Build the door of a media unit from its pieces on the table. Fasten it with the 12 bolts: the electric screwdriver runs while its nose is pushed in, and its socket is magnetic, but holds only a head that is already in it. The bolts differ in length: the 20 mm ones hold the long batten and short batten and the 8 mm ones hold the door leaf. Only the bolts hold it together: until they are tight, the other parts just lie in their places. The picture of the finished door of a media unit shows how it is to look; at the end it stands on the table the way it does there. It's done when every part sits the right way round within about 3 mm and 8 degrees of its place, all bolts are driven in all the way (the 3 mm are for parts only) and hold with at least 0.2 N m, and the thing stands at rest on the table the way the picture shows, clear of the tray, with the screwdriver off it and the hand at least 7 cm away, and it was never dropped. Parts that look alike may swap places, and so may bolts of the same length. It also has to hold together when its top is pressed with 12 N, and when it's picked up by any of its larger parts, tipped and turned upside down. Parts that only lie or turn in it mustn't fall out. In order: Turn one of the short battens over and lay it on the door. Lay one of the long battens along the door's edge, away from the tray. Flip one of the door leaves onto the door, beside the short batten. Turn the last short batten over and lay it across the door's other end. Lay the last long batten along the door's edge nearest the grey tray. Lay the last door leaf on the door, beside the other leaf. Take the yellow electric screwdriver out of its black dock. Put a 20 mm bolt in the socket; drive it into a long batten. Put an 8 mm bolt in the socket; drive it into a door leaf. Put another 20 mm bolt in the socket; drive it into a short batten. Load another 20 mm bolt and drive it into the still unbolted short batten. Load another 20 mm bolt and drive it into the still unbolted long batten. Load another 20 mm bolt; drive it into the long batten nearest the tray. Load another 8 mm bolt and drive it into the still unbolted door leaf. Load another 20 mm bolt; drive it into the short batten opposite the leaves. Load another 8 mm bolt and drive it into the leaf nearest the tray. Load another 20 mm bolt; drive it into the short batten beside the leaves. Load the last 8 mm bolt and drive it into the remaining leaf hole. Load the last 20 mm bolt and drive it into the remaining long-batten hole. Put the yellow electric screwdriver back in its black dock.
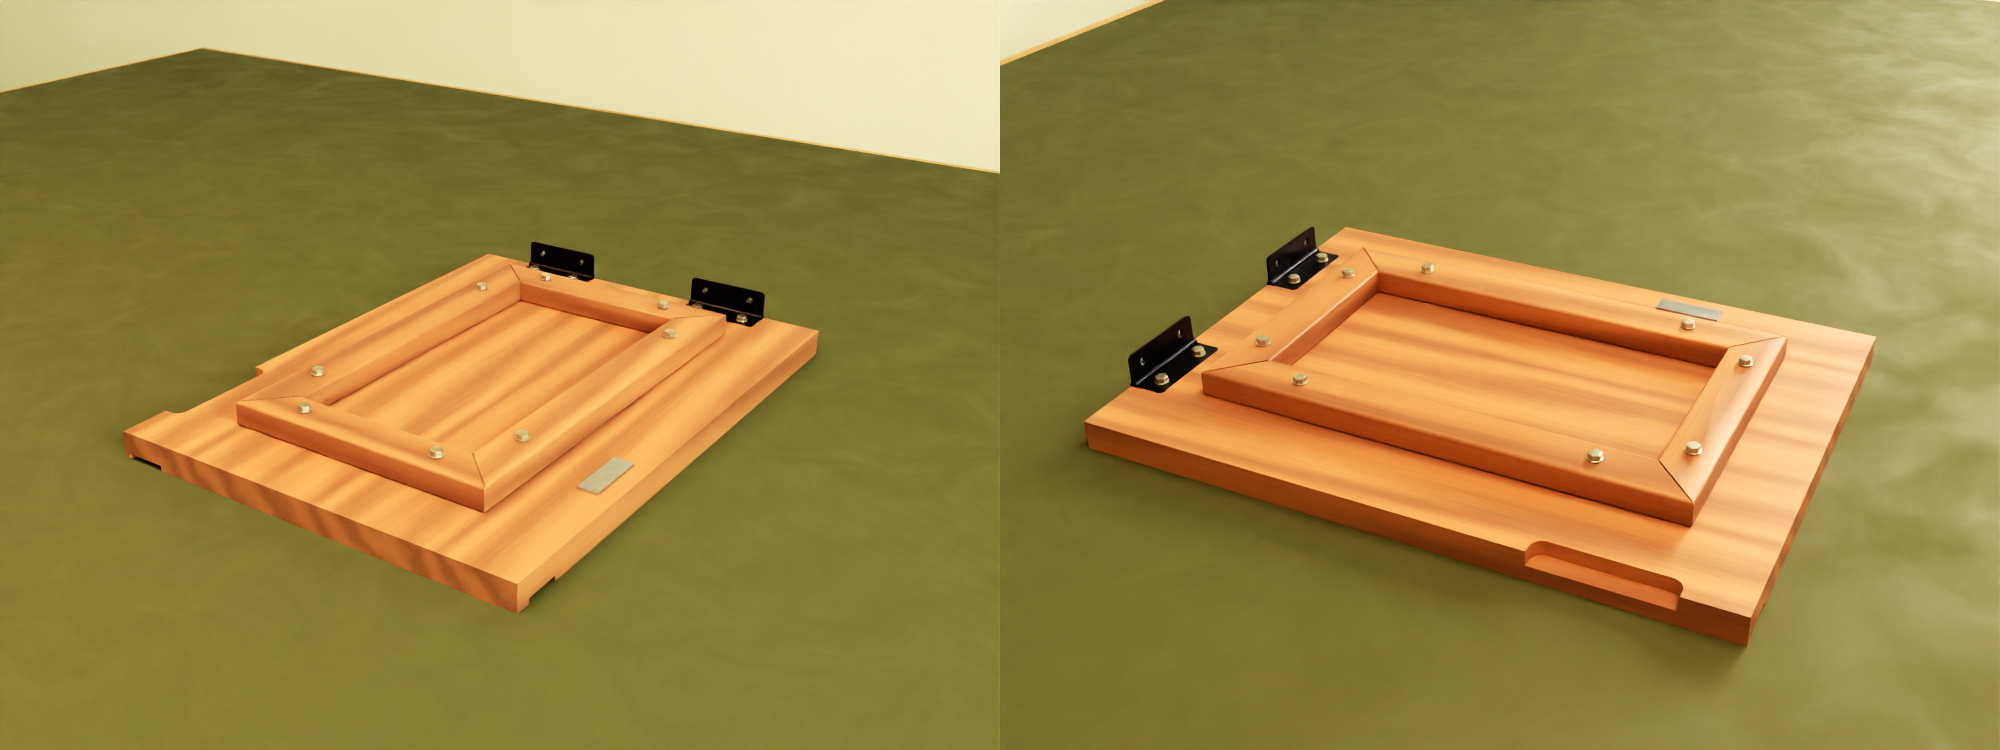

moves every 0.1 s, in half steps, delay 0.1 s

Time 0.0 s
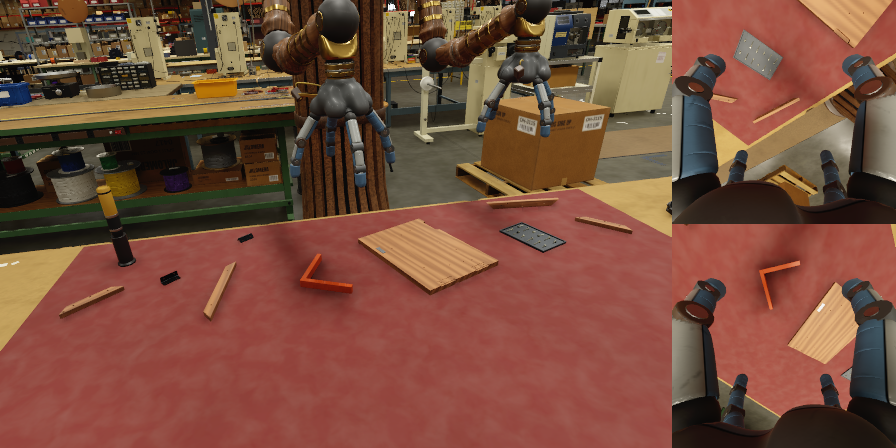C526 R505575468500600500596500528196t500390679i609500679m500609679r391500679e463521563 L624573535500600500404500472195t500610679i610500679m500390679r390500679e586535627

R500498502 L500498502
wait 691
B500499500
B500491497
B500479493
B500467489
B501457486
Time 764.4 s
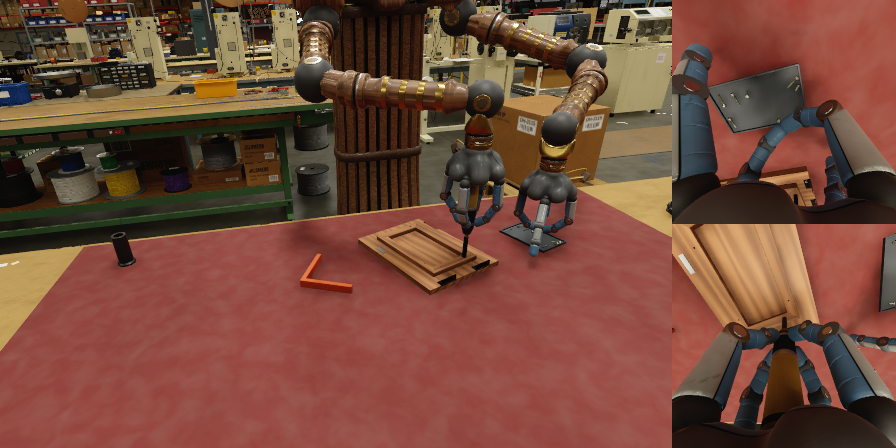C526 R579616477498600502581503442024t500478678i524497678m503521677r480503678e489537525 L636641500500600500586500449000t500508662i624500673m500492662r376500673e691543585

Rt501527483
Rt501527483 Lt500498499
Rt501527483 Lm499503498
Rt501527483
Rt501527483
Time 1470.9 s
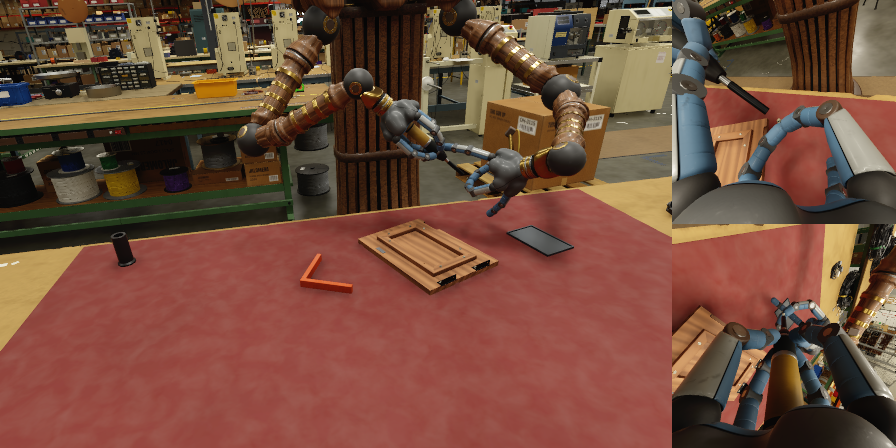C526 R570590537574566492540446426024t500479677i523500677m501522677r480502678e432588583 L595614535442543569559464572000t500507662i627500671m500493662r373500671e676561580

Rt499526482 L490484503t500499499r497500499e501488494
Rt499526482 L492490503i502500499r499500499
Rt499526483 Li502500499r499500499
R500498502t499526483 L496498502r498500498
Rt499526483 L496500502r499500499
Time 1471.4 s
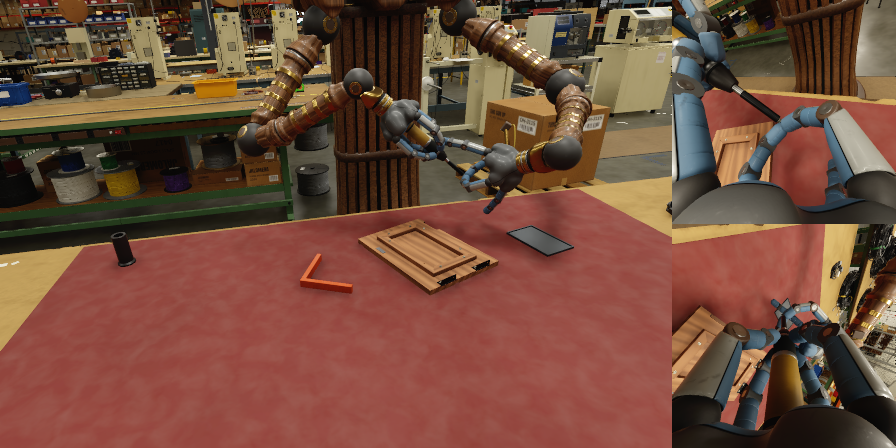C526 R570590537574566492540446426024t500479677i523500677m501522677r480502678e432588583 L593612535441543568559465573000t500507662i630500669m500493662r370500670e677559580

Rt499526482
Rt499526482 L496500502
Rt499526483
Rt499526483 L497498504r499500500
Rt499526483 L497496504
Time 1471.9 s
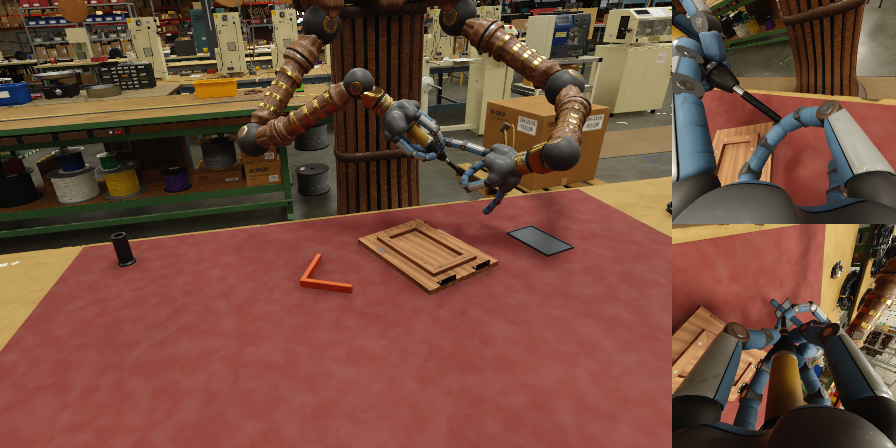C526 R570590537574567492540446426024t500479677i523500677m501522677r480502678e432588583 L592612535441543568559465573000t500508662i631500669m500493662r369500669e676560580

Rt499526483 L494496503504504500500
Rt499526483 L496496502508510499500
Rt499526483 L496498500508514499500r500500499
Rt499526483 L496498500508514499500
Rt499526483 L498498504500500500500
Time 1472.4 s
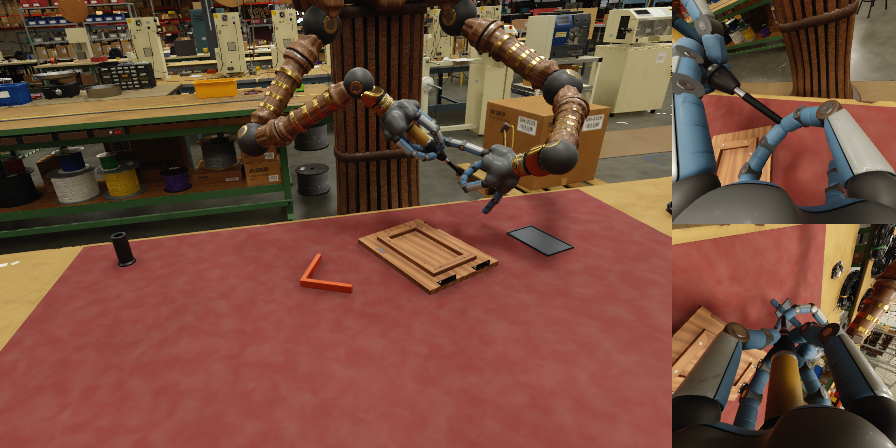C526 R570590537574567492541446426024t500479677i523500677m501522677r479502678e432588583 L591611535445540573563462568000t500508662i631500669m500493662r369500669e672559576

Rt498526483 L499496506488484499500
Rt498526483 L503496506482474500500e555508552
Rt498526483 L503496506482472502500r500500501
Rt498526483 L500498504490486501500
Rt498526483 L498498502502502502500m501502499
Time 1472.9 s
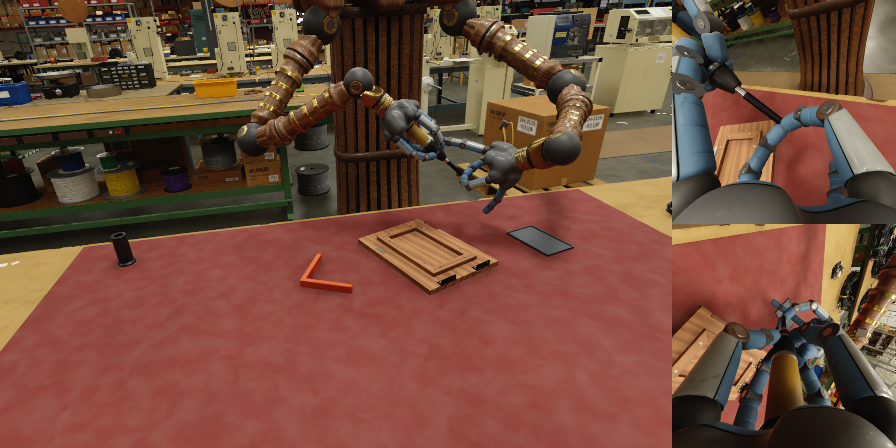C526 R570590537574567492541446426024t500479677i523500677m501522677r479502678e432588583 L591611535436546562553469579000t500508662i631500669m500493662r368500668e681560585

Rt498526483 L496500498508512501500
Rt498526483 L496500498510514499500
Rt498526483 L496498502506510499500r500500499
Rt498526483 L498498504
Rt498526483
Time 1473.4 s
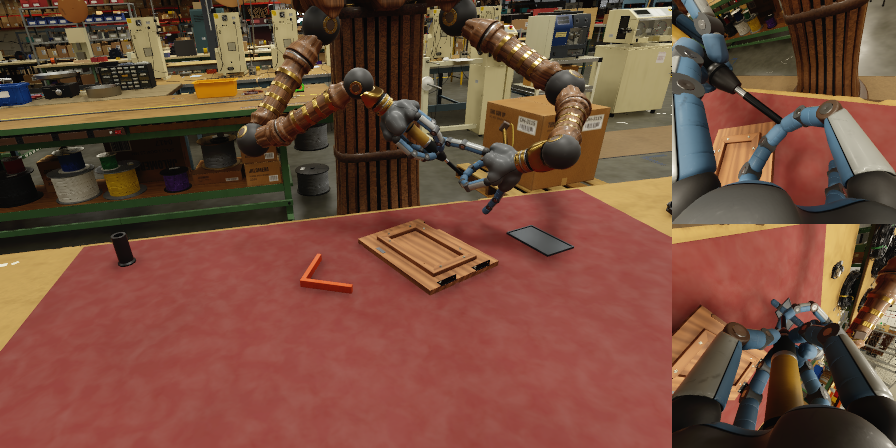C526 R569590537574567492541446426024t500479677i523500677m501522677r479502678e432588582 L591611535440543567558465574000t500508662i631500669m500493662r369500669e677560581

Rt498526483
Rt498526483
Rt498526483 Lr500500501
Rt498526483 Li501500499
Rt498526483 Lt500499500i502500499r500499500
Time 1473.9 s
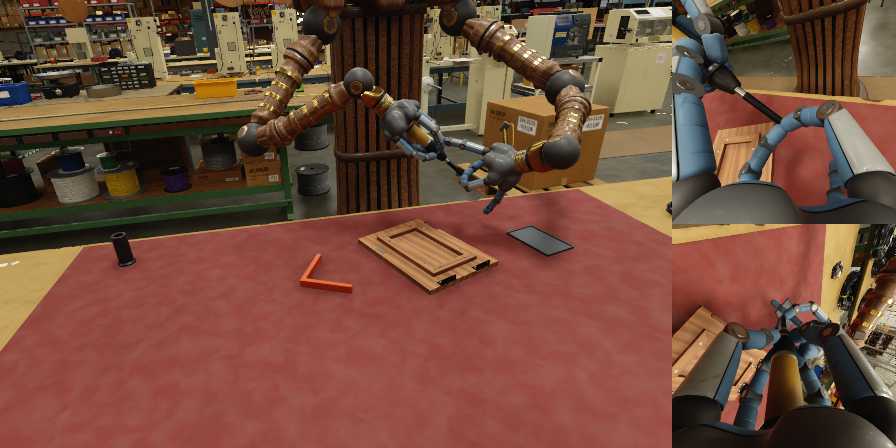C526 R570590537574567492541446426024t500479677i523500677m501522677r479502678e432588583 L591611535440543568558466573000t500508662i631500669m500493662r367500668e677560581

Rt498526483 Lr499500499
Rt498526483 L502500504i502500498m501501499
Rt498526483 L506502503i502500499r498500498
Rt498526483 L512510503i502500498r498500499
R498496502500502498500t498526482 L516516500i502500499r498500499e495498495
Rt498526482 L522520499i501500499r498500499
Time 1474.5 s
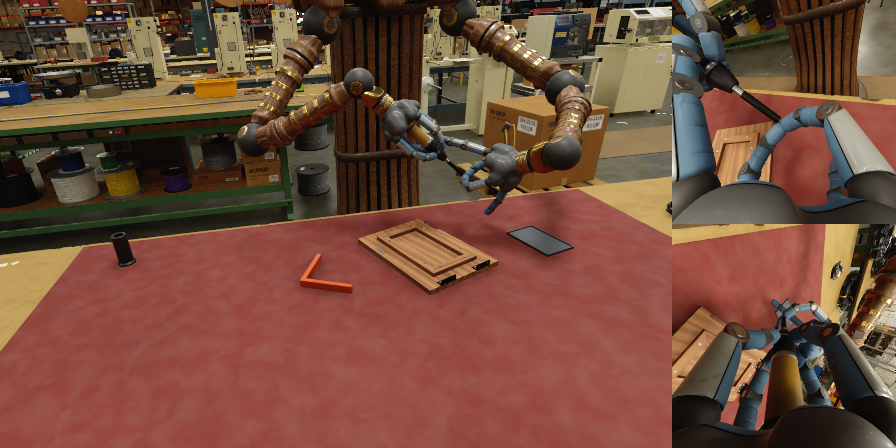C526 R570590537574566492540446426024t500479677i523500677m501522677r480502678e432588583 L593612535441543568559466573000t500508662i635500667m501492663r366500667e677560581

Rt498526483 L522520499
Rt498526483 L518516502m499501499
Rt498526483 L512510503
Rt498526482 L504504503
Rt498526482 Lr499500499
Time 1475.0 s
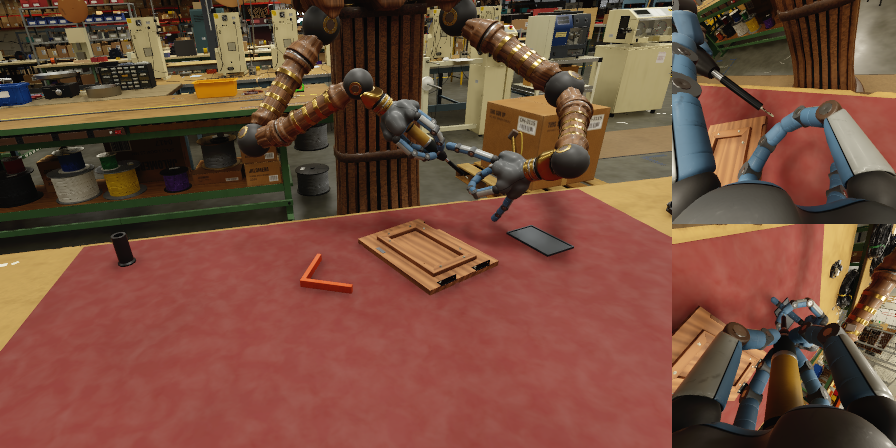C526 R570590537575566492539446426024t500479677i523500677m501522677r480502678e432588584 L598617535440543568559466573000t500507662i636500666m500493662r364500666e677561582

Rt498526483 Li501500499
Rt498526483 L500498502
R500498502t498526483
Rt498526482
Rt498526482
Rt498526483
Rt498526483
Rt498526483
Rt498526482
Rt498526482
Rt498526483
Rt498526483
Rt498526483
Rt498526482
Rt498526482
Rt498526483
Rt498526483
Rt498526483
Rt498526482
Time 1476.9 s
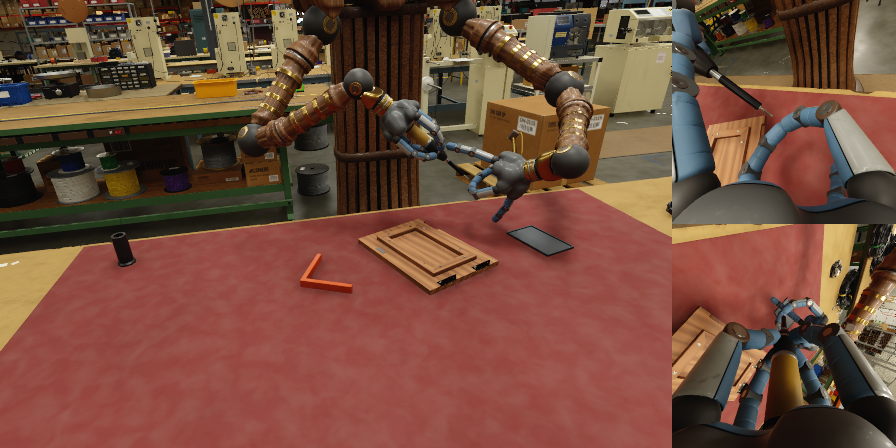C526 R570590537575566491539446426024t500479677i523500677m501522677r480502678e432588584 L598617535441543568559466573000t500507662i636500665m500493662r364500665e677561582

Rt498526482
Rt498526483
Rt498526483
Rt498526483
Rt498526482
Rt498526483
Rt498526483
Rt498526483m500463474
Rt498526483
Rt498526483
Rt498526483
Rt498526483
Rt498526483
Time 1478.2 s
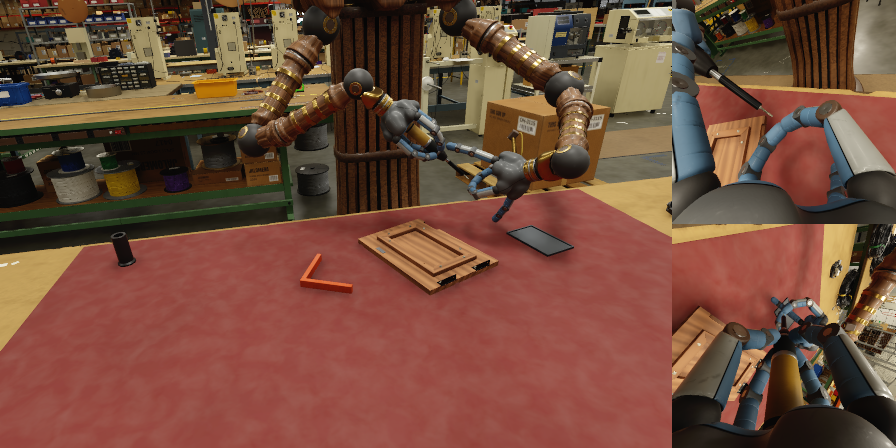C526 R570590537575566491539446426024t500479677i523500677m501522677r480502678e432588584 L598617535441543568559466573000t500507662i636500665m500493662r364500665e677561582

Rt498526483
Rt498526483
Rt498526483
Rt498526483
Rt498526483
Rt498526483
Rt498526483
Rt498526483
Rt498526483
Rt498526483
Rt498526483
Rt498526483
Rt498526483
Rt498526483
Rt498526483
Rt498526483
Rt498526483
Rt498526483
Rt498526483
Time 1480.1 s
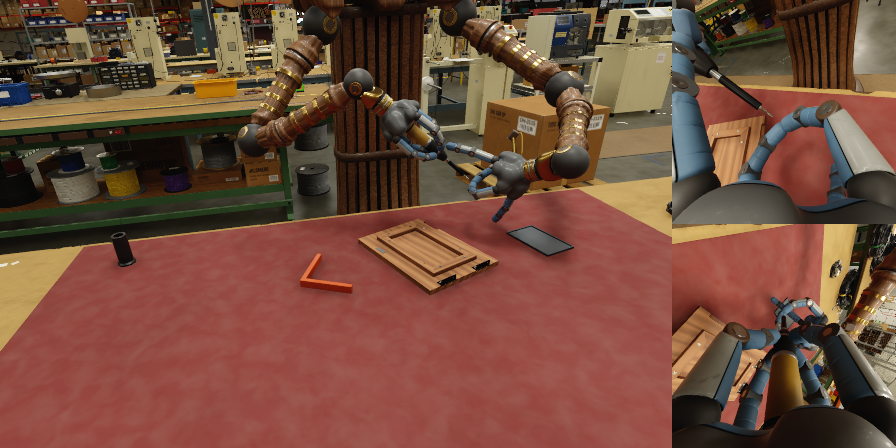C526 R570590537575566491539446426024t500479677i523500677m501522677r480502678e432588584 L598617535441543568559466573000t500507662i636500665m500493662r364500665e677561582

Rt498526483
Rt498526483
Rt498526483
Rt498526483
Rt498526483
Rt498526483
Rt498526483
Rt498526483
Rt498526483
Rt498526483
Rt498526483
Rt498526483
Rt498526483
Rt498526483
Rt498526483
Rt498526483
R492498503t498526483 L502498502i501500500r499500499
R482496504t498526483 L508496501t500502500i504500497m500498500r496500497
R468496504t498526483 L516494502t500505501i508500494m500495501r492500494
R454496506t498526483 L524492501500500498500i508500493m500495501r491500493
R445498497500498504500t498526483e460478517 L532490500493500493500
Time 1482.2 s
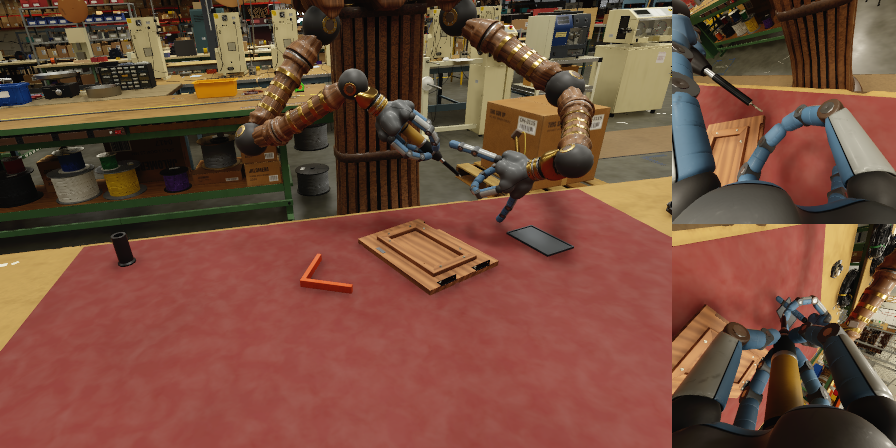C526 R565590537575566491539446426024t500479677i523500677m501522677r480502678e430588586 L601617535441543568559465573001t500511663i643500661m500490662r358500661e678560582

R444500485499498510500t498526483 L540486499486500488500t500501500r498500498
R452504466498496516500t498526483 L544482501475500479500i504500497e546454517
R467506446499494522500t498526483 L544482501464500470500i503500497
R483508427498494531500t498526483 L545478503457500463500i503500497
R495510410496492535500t498526483r534499478 L545478505451500458500e565426536
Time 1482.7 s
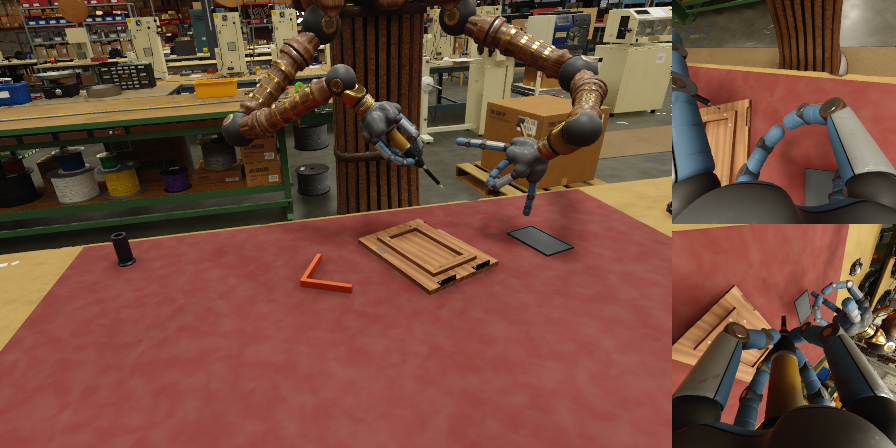C526 R552593525563577493551452428024t500479677i523500677m501522677r480502678e423575577 L613614534454572553551473582005t500512663i645500658m500488663r354500657e692548590

R502510401496492537500t498526483 L543476505448500454500
R504508401497492539500t498526483e549406375 L541476507448500454500
R502508403497492539500t498526483r534499477 L537480508451500458500
R502510401498492536500t498526483 L533482504457500465500
R502512399498492536500t498526483e578418410 L525486503466500472500
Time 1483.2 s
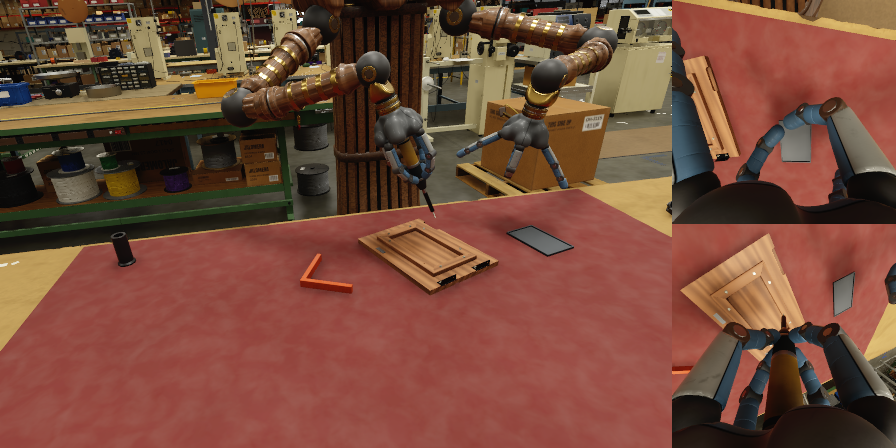C526 R552596501536593496569470434024t500479677i523500677m501522677r480502678e433556551 L624610534487598515544492589005t500512663i646500657m500488663r354500657e704531598

R502514399498490536500t498526483 L518492502478500481500
R501516407498490534500t498526483 L508496503487500490500
R501520421498494531500t498526483
R499522444497496525500t498526483e568466466
R498524464498496516500t498526483 L498496502
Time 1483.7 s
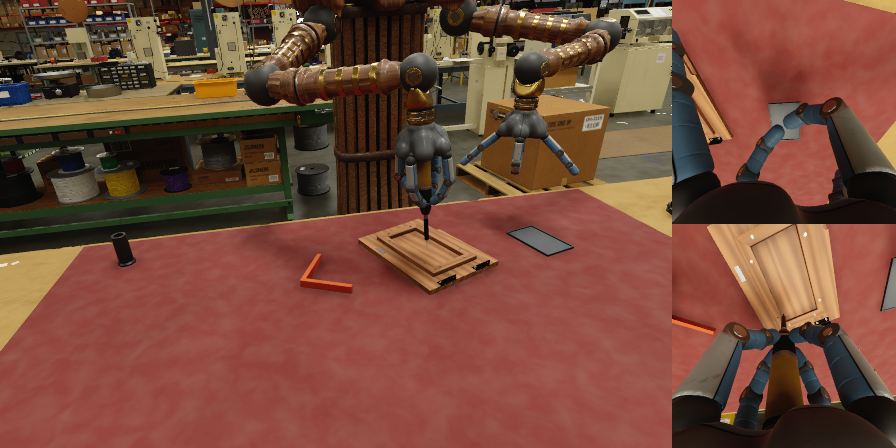C526 R552602476507600499580494440024t500479677i523500677m501522677r480502678e455538531 L629609533500600500544500590005t500512663i646500657m500488663r354500657e707526601

R496522480497498508500t498526483
R497518494t498526483
R498510502498500500500t498526483
Rt498526483
Rt498526483
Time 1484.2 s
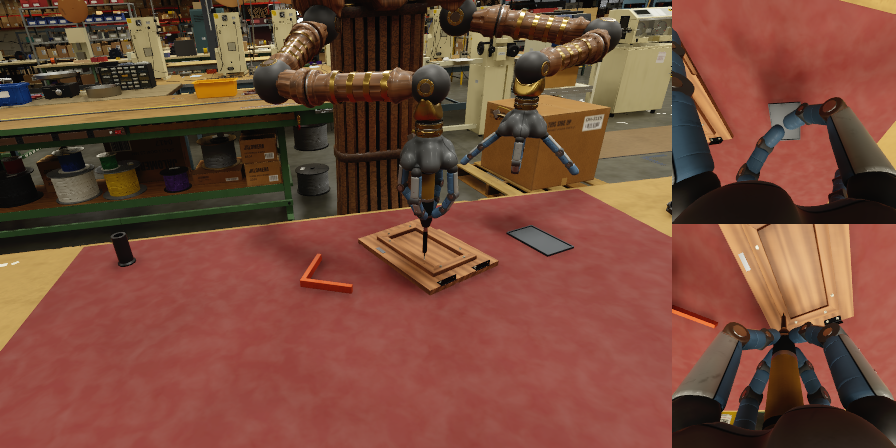C526 R552607472501600498581498442024t500479677i523500677m501522677r480502678e462537529 L628608533500600500544500590005t500512663i646500657m500488663r354500657e707526601

R498498502t498526483
Rt498526483
Rt498526483
Rt498526483
Rt498526483
Rt498526483
Rt498526483
Rt498526483i466500477
Rt498526483
Rt498526483
Rt498526483
Rt498526483r534498477
Rt498526483
Rt498526483
Rt498526483
Rt498526483
Rt498526483
Rt498526483
Rt498526483
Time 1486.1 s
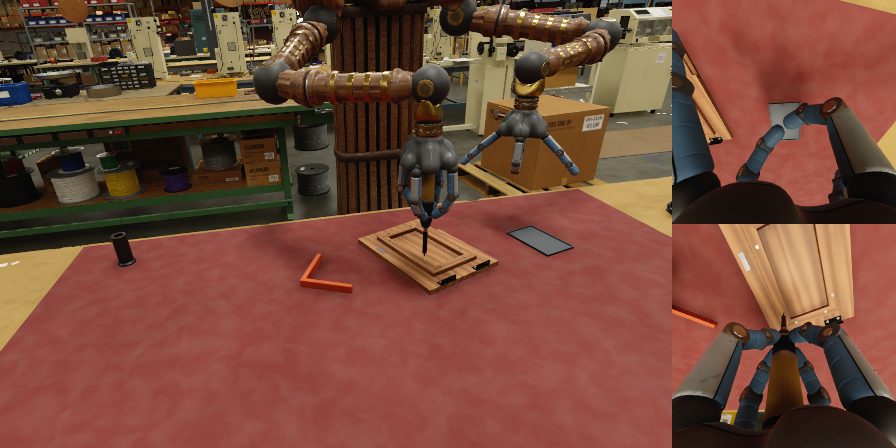C526 R552608472501600498581498441024t500479677i523500677m501522677r480502678e462537529 L628609533500600500544500590005t500512663i646500657m500488663r354500657e707526601

Rt498526483
Rt498526483
Rt498526483
Rt498526483
Rt498526483
Rt498526483
Rt498526483
Rt498526483
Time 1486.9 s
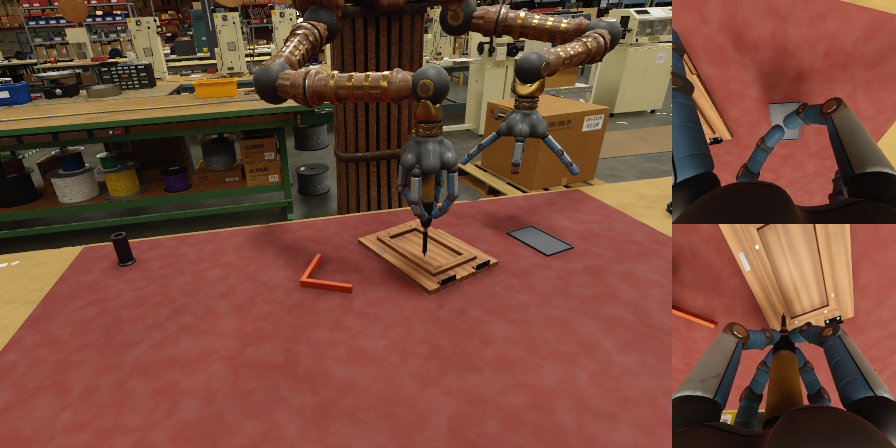C526 R552608472501600498581498441024t500479677i523500677m501522677r480502678e462537529 L628609533500600500544500590005t500512663i646500657m500488663r354500657e707526601

Rt498526483
Rt498526483
Rt498526483
Rt498526483r534498476
Rt498526483
Rt498526483
Rt498526483
Rt498526483
Rt498526483
Rt498526483
Rt498526483
Rt498526483
Rt498526483
Rt498526483
Rt498526483
Rt498526483r535498476
Rt498526483
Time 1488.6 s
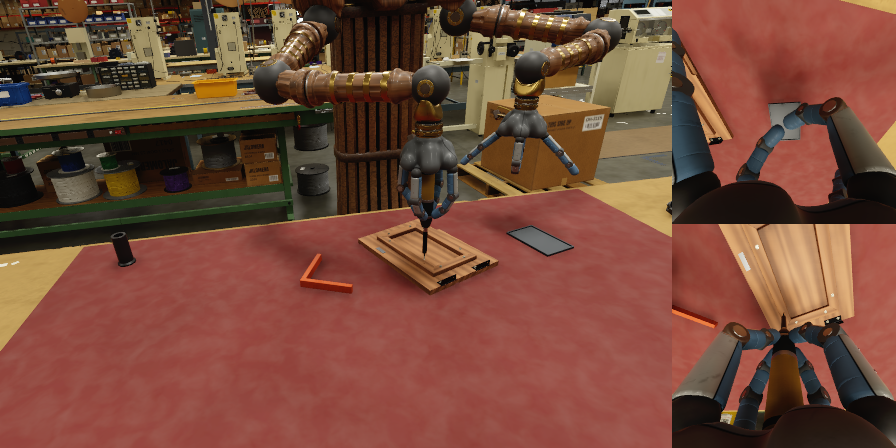C526 R552608472501600498581498441024t500479677i523500677m501522677r480502678e462537529 L628609533500600500544500590005t500512663i646500657m500488663r354500657e707526601

Rt498526483
Rt498526483
Rt498526483
Rt498526483
Rt498526483m499463474
R498500502t498526483
R498504502t498526483
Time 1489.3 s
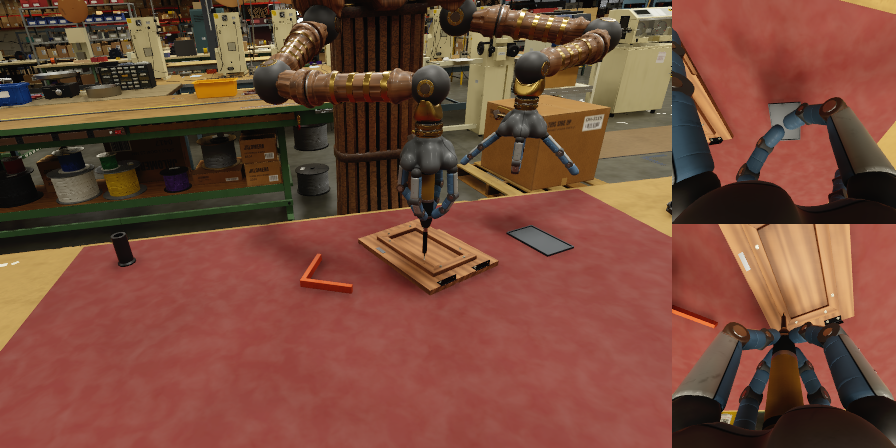C526 R552608472501600498581498441024t500479677i523500677m501522677r480502678e462537529 L628609533500600500544500590005t500512663i646500657m500488663r354500657e707526601

R500504502t498526483
R500504500t498526483
R500502500t498526483
Rt498526483
Rt498526483
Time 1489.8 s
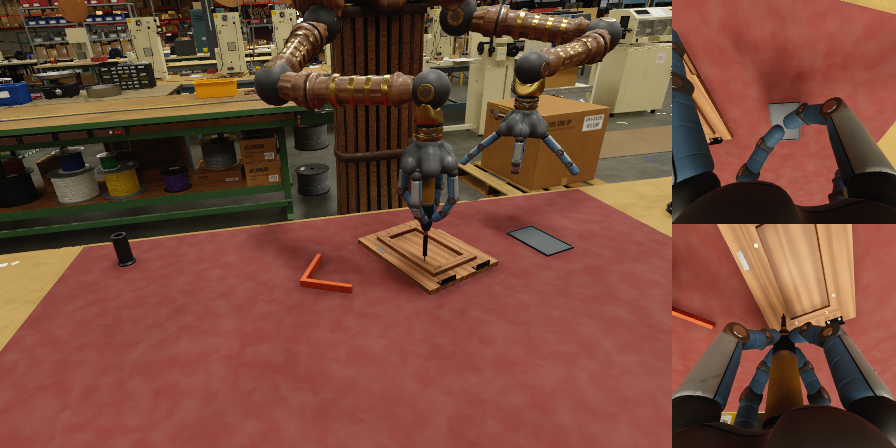C526 R552610472501600498581498441024t500479677i523500677m501522677r480502678e463538529 L628609533500600500544500590005t500512663i646500657m500488663r354500657e707526601

R498496504t498526483
Rt498526483
Rt498526483
Rt498526483
Rt498526483
R498498500t498526483
R498500500t498526483
R498502502t498526483
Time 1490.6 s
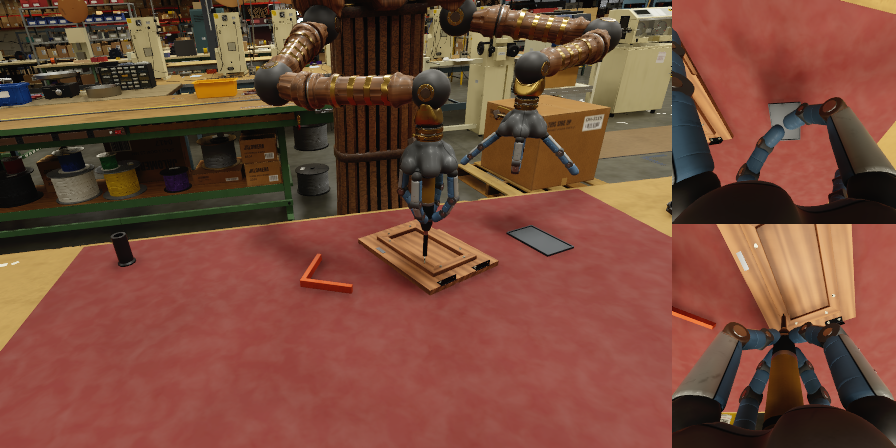C526 R552610472501600498581498441024t500479677i523500677m501522677r480502678e463538529 L628609533500600500544500590005t500512663i646500657m500488663r354500657e707526601

R498502502t498526483
Rt498526483
Rt498526483
R498496502t498526483
Rt498526483
Rt498526483
Rt498526483
Rt498526483
R498498502t498526483
R498502502t498526483
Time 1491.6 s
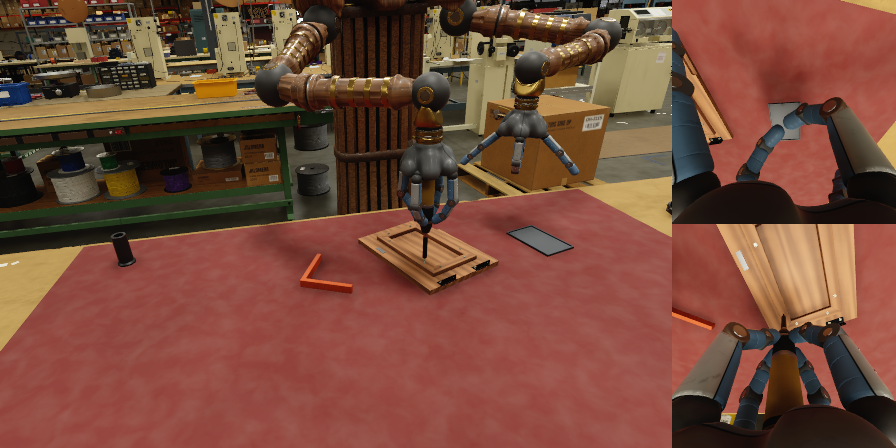C526 R552611472501600498581498441024t500479677i523500677m501522677r480502678e463539529 L628609533500600500544500590005t500512663i646500657m500488663r354500657e707526601

R498504502t498526483
R498506502t498526483
R498506504t498526483
R498506504t498526483e506500497
R498504502t498526483i466500478
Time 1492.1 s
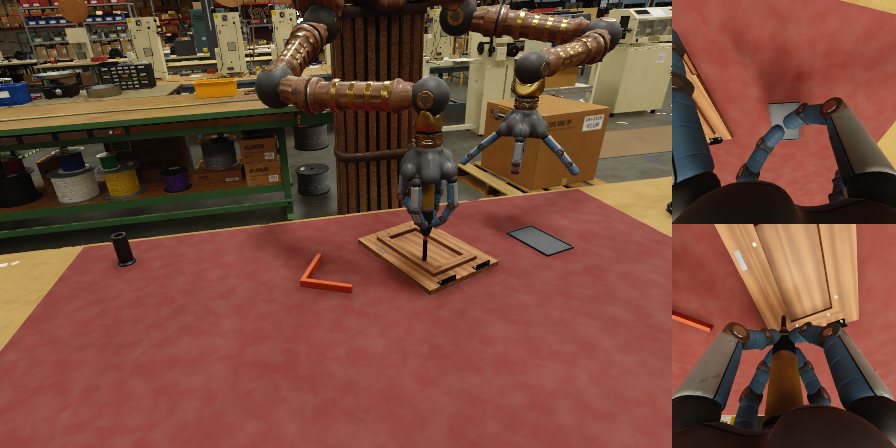C526 R552613472501600498581498441024t500479677i523500677m501522677r480502678e463540530 L628609533500600500544500590005t500512663i646500657m500488663r354500657e707526601

R498504502t498526483
R498506502t498526483
R498508502t498526483
R498510502t498526483
R498510502t498526483
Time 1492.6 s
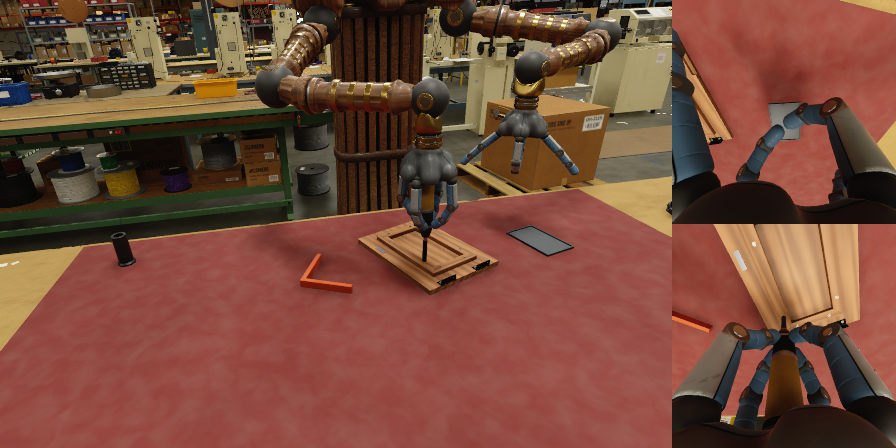C526 R552614472501600498581498441024t500479677i523500677m501522677r480502678e463540530 L628609533500600500544500590005t500512663i646500657m500488663r354500657e707526601

Rt498526483
R498508502t498526483
R498510502t498526483
R498510502t498526483
R498512502t498526483
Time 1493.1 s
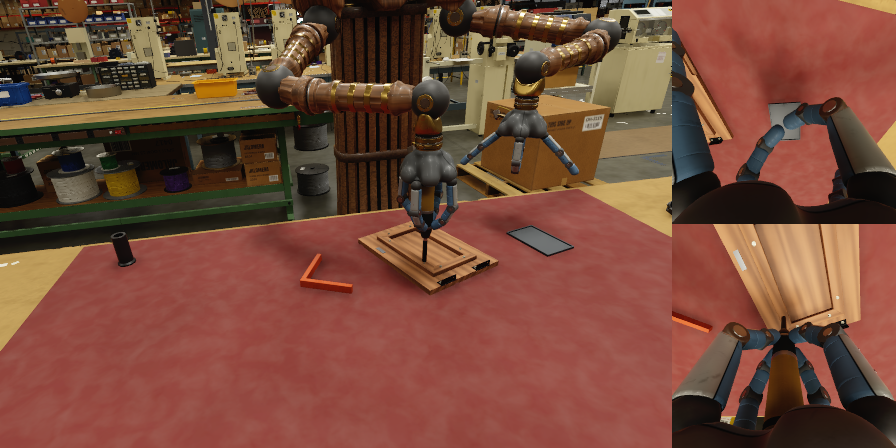C526 R552615472501600498581498441024t500479677i523500677m501522677r480502678e463540530 L628609533500600500544500590005t500512663i646500657m500488663r354500657e707526601

Rt498526483
R498514502t498526483
Rt498526483
Rt498526483
R498516502t498526483
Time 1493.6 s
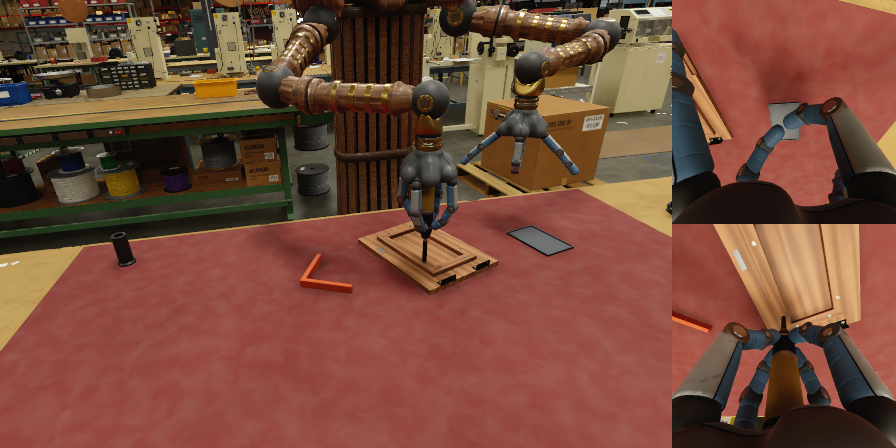C526 R552615472501600498581498442024t500479677i523500677m501522677r480502678e463540530 L628609533500600500544500590005t500512663i646500657m500488663r354500657e707526601

Rt498526483
R498518502t500525485i464500476m499465476r536498475
R498520502
hold
R498520502
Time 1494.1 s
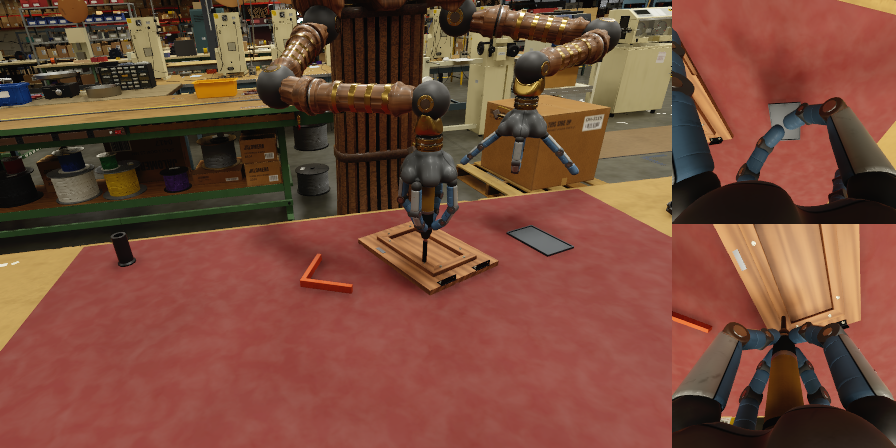C526 R552615472501600498581498442024t500479677i523500677m501522677r480502678e464540530 L628608533500600500544500590005t500512663i646500657m500488663r354500657e707526601

hold
hold
R496520502
hold
hold
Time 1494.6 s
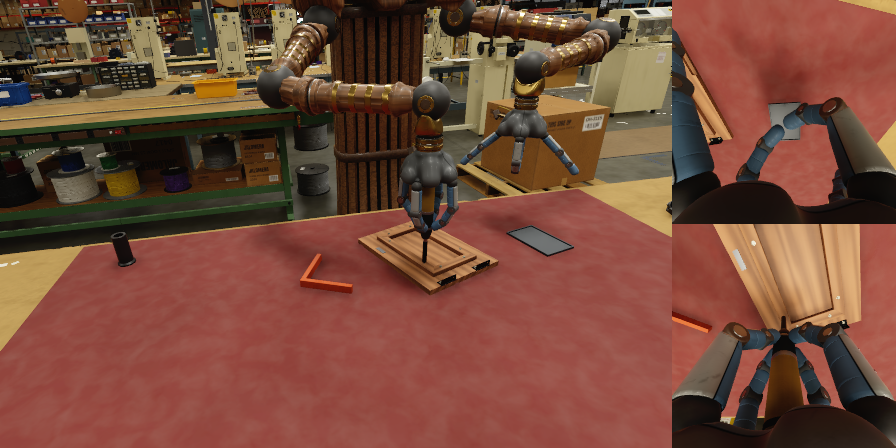C526 R552615472501600498581498442024t500479677i523500677m501522677r480502678e464540530 L628609533500600500544500590005t500512663i646500657m500488663r354500657e707526600

hold
hold
hold
hold
hold
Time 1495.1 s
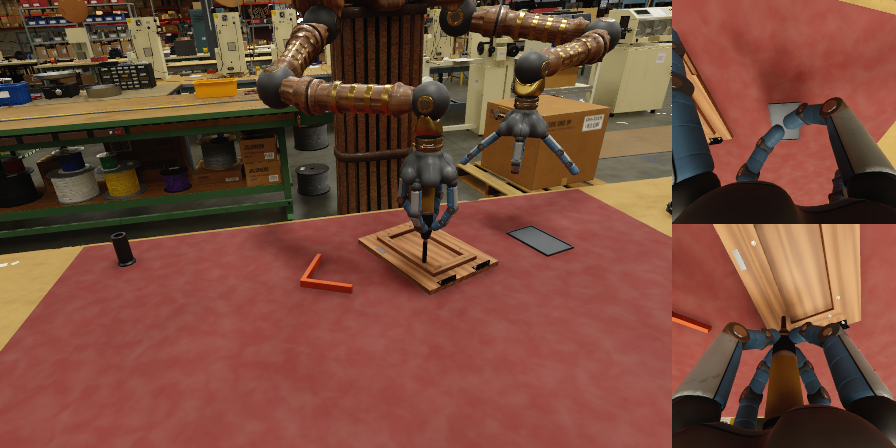C526 R552615472501600498581498442024t500479677i523500677m501522677r480502678e464541530 L628608533500600500544500590005t500512663i646500657m500488663r354500657e707526601

hold
Rt500525484r536498474
hold
hold
hold
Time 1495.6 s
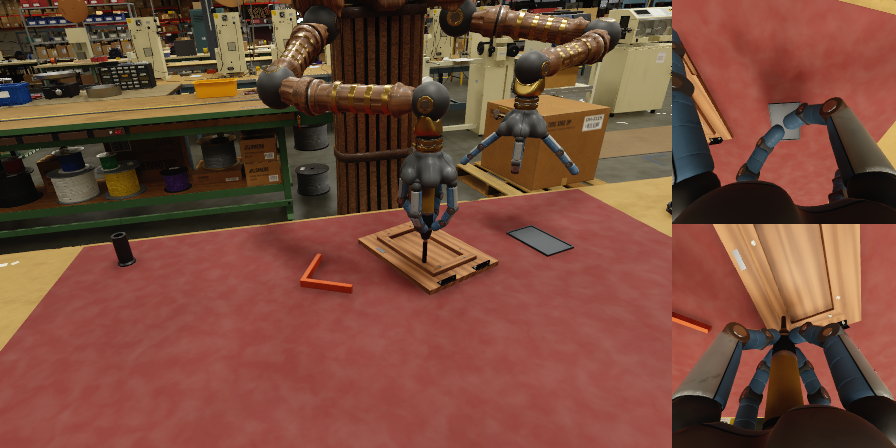C526 R552615472501600498581498442024t500479677i523500677m501522677r480502678e464541530 L628608533500600500544500590005t500512663i646500657m500488663r354500657e707526601

hold
hold
hold
hold
hold
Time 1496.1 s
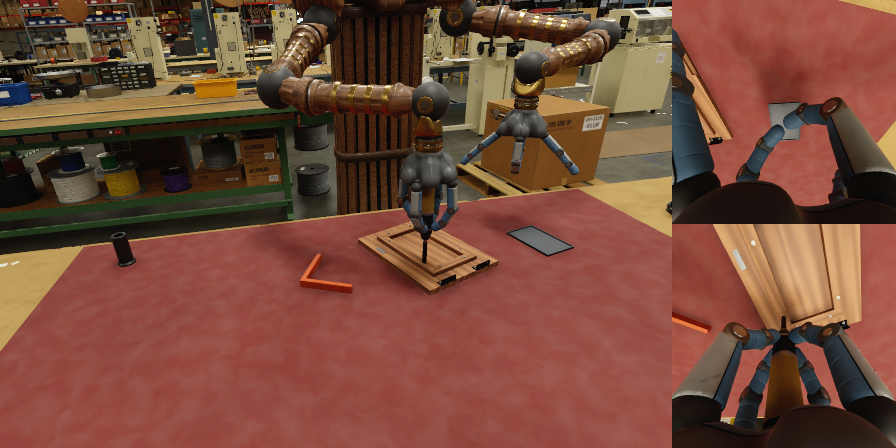C526 R552616472501600498581498442024t500479677i523500677m501522677r480502678e464541530 L628608533500600500544500590005t500512663i646500657m500488663r354500657e707526601

hold
hold
hold
hold
hold
